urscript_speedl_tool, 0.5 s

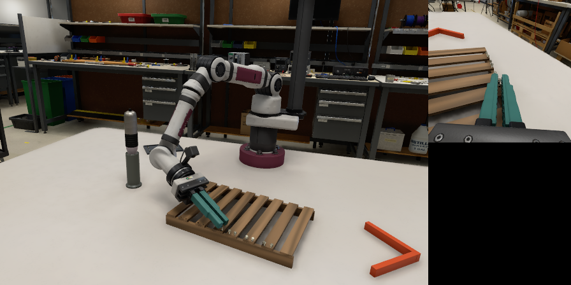R 26 376 601, 62 34 -70, -75 0 -66, 6. Camera 428, 1 31 95, 100 -3 0

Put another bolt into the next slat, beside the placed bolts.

speedl(in_tool([-0.006, 0.002, -0.001, 0.00, 0.00, 0.00]), a=5)
rq_move(242)
